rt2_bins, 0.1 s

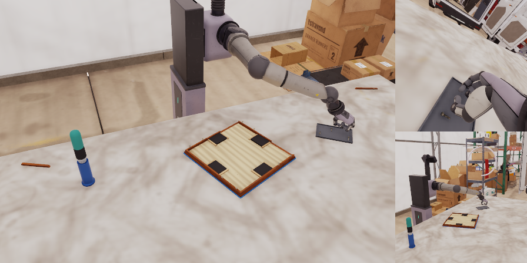R 376 -609 26, 12 24 -96, 71 -70 -8, 4, tips 15 27 90, 15 51 92, 5 37 62, -8 34 55. Base. Camera -605 -1496 914, 27 74 -61, 94 -35 0

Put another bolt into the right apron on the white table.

0 128 128 128 128 128 128 240 128 128 128 128 128 128 128 128 128 128 128 128 109 128 128
